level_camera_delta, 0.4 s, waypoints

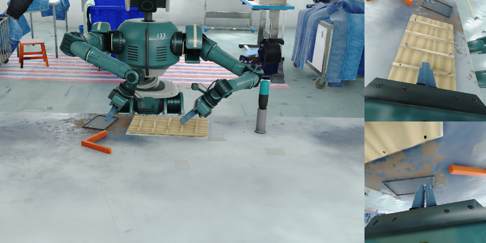R -274 658 1777, -52 85 8, -14 1 -99, 6. L 25 665 1788, -73 68 6, 8 0 100, 0. Base. Camera 705, 1 35 94, 100 -3 0

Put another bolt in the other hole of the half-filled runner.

R582477486496498453494 L500503500500500499500
